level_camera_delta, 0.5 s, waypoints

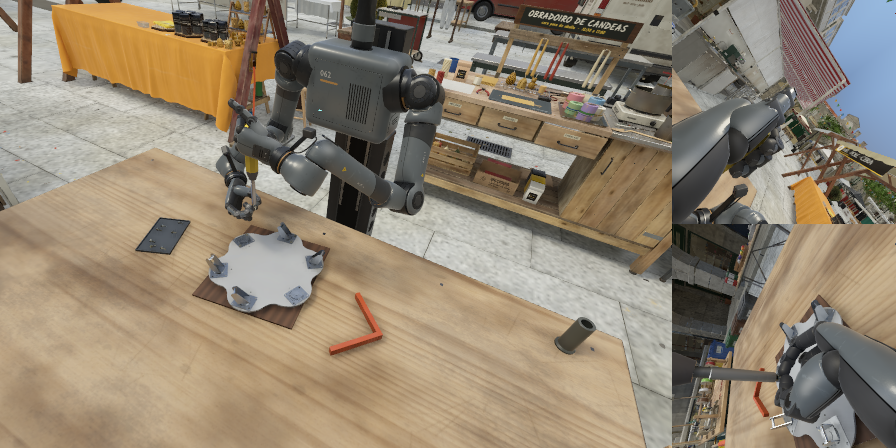R -159 552 710, 85 -5 -52, -44 47 -76, 0, tips 18 41 107, 24 53 109, 6 44 68, -13 41 61. L -178 319 770, -31 -16 94, 93 15 33, 0, tips 70 -93 79, 24 -38 72, 6 -38 70, -13 -34 66. Camera 690, 7 63 77, 99 -11 0

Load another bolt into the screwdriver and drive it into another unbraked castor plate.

R499496501499500500500t502505498i500497498m500500500r500500499 L500499500500500500500t497499500i500499496m500498494r500497495
